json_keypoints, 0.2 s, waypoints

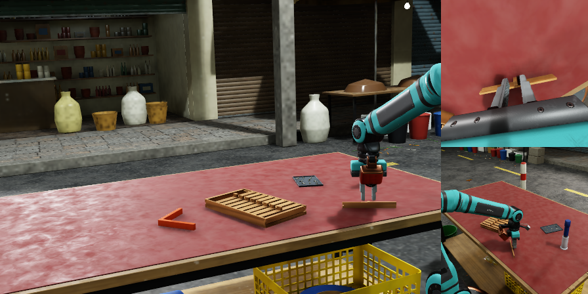R 467 -97 35, 0 0 -100, -65 -76 0, 24. Base. Camera -666 1140 532, 85 -50 -19, -52 -85 -5
{"arm": {"points": [467.7, -96.8, 155.1, 481.5, -80.7, 35.0, 453.4, -114.0, 35.2]}, "base": [0.0, 0.0, 0.000]}

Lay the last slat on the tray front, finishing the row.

{"arm": {"points": [467.3, -96.7, 147.6, 481.1, -80.6, 27.5, 453.0, -113.8, 27.7]}, "base": [0.0, -0.1, 0.000]}
